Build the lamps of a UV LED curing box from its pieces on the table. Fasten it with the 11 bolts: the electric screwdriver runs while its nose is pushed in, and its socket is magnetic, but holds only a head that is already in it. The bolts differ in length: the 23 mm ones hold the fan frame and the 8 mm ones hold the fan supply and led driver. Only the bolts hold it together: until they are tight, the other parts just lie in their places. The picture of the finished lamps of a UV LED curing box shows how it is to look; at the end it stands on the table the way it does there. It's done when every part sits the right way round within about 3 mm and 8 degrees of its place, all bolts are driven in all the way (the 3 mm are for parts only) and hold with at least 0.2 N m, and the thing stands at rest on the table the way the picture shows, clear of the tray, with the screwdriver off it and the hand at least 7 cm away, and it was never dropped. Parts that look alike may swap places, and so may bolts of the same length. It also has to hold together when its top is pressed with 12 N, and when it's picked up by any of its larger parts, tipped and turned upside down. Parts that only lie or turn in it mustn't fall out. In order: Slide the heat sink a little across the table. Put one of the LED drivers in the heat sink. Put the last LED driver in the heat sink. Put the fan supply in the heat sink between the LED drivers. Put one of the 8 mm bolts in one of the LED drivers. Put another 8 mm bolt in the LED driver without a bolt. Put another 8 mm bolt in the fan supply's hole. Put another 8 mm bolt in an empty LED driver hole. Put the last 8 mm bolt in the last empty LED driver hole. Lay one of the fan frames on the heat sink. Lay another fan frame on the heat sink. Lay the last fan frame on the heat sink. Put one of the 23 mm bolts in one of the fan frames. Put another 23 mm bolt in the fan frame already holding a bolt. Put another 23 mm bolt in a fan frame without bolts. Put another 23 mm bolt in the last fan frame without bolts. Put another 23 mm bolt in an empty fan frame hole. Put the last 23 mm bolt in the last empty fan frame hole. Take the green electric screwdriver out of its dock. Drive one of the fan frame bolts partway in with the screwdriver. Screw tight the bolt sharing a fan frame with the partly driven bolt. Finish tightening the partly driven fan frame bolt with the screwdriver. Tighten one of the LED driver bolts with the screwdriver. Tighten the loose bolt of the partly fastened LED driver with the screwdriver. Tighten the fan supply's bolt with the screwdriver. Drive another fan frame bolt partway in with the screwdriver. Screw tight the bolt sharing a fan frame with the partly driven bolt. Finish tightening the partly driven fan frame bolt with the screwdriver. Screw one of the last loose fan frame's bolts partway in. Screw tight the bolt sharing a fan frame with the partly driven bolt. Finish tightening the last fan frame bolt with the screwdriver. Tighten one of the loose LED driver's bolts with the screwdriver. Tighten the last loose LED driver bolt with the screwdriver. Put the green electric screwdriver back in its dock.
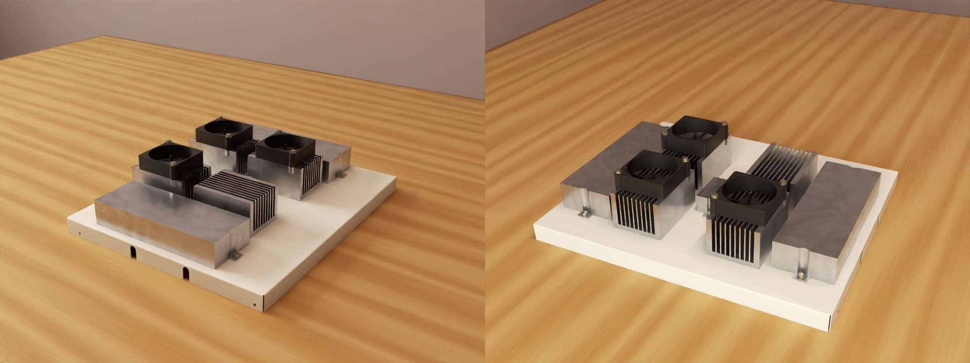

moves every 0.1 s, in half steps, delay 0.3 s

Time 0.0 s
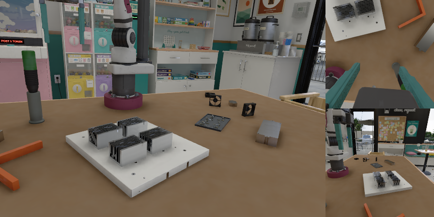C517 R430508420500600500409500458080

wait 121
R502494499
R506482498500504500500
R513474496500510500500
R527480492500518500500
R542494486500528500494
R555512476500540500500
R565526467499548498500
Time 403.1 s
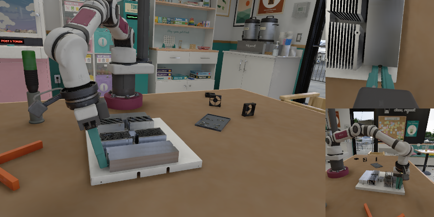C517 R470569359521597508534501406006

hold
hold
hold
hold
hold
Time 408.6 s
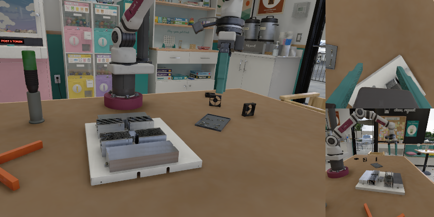C517 R541533398496599486464485408068

R568504587490522493500
R565504588489522491500
R561504589490522488500
R559506589490520488500
R555510590490520486500
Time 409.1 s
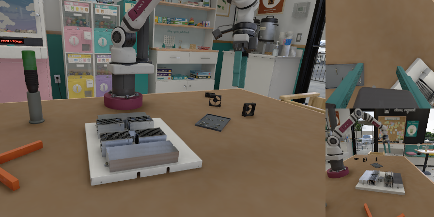C517 R560533420497597475445477419068

R550514596489520484500
R547514599491520484500
R546516601493520483500
R548518601493520481500
R545524598494518479500
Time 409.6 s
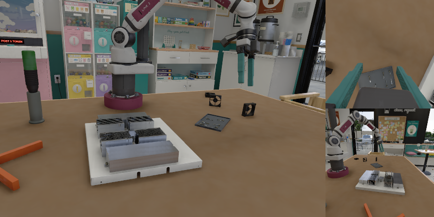C517 R574536444502594465429477434068

R542532594494518479500
R534538590496518478500
R530540583496516480500
R528540569499512482500
R525544551499510484500
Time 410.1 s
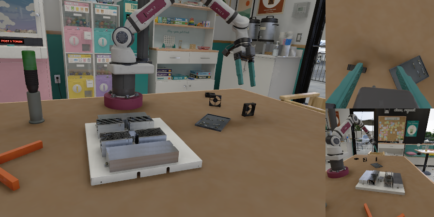C517 R586542470511590457415486449068

R518546526501506489500
R510544507500504494500
R505534495
R502524493
hold
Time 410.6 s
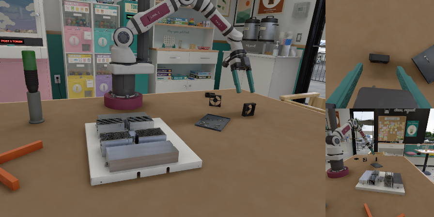C517 R592553484518587454410496457068

R501504498
hold
hold
hold
hold
